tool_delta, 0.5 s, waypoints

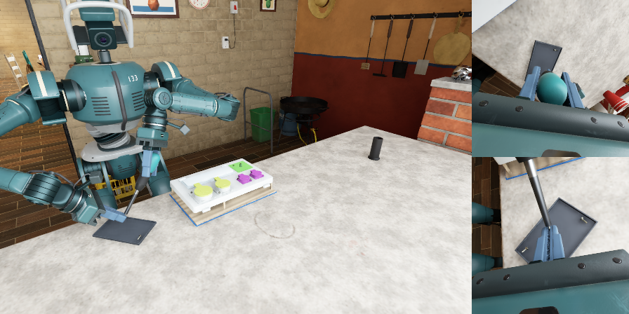R -333 481 619, 56 72 41, 58 1 -82, 2. L -248 366 672, -13 90 -41, -10 -42 -90, 34. Base. Camera 530, 0 43 90, 100 1 0

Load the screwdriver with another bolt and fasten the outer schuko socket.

R499501500499500498498 L498496499526500426466 B500500500
